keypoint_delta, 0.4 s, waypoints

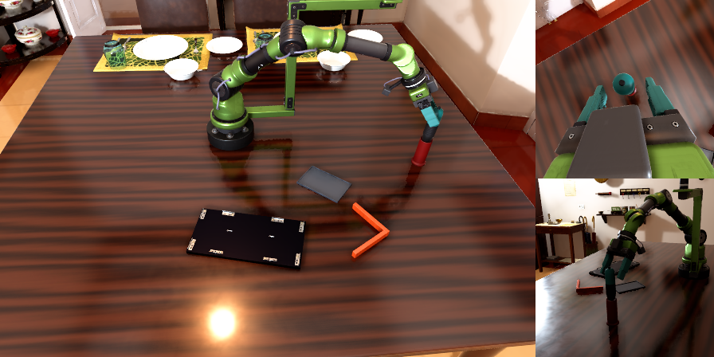R 501 673 963, 58 80 -13, -22 0 -98, 72. Camera 865, 0 70 71, 100 0 0

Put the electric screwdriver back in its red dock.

R470456508499501501499501501
